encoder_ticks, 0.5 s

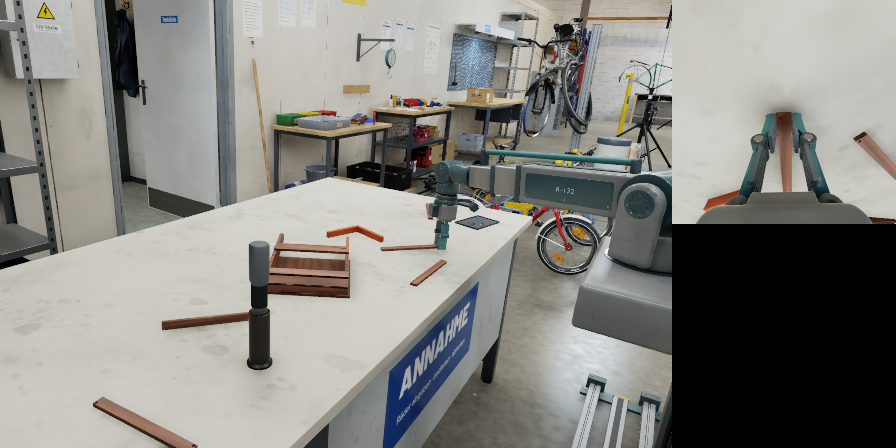R joints 25 84 67 67 1 -83 -70, 591 -243 18, 2 1 -100, -71 71 0, 18. Torso joints 580. Base. Camera 78 1148 540, 52 -80 -31, -83 -56 4
2329,3001,67,67,2057,1103,1255,18,580,0,0,2048

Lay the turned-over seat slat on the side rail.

2324,2999,67,67,2045,1101,1260,32,580,0,0,2048
